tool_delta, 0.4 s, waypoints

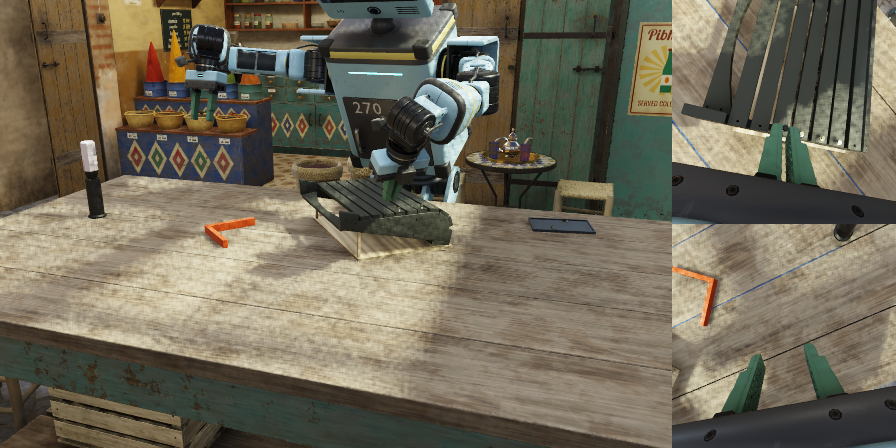R -372 243 1681, -13 97 -22, -86 0 51, 44. L 113 353 1257, -13 84 52, 94 -6 34, 6. Base. Camera 498, 0 32 95, 100 1 0

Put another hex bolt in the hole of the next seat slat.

R500500500 L495500509500500500494
